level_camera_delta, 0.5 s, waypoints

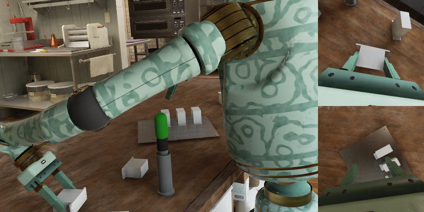R 23 321 1441, -42 90 9, 21 0 98, 81. L -263 434 825, 62 78 -12, -19 0 -98, 66. Base. Camera 476, -2 25 97, 100 7 0

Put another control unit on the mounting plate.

R550501495495500475500 L493382540504490526490 B500500500
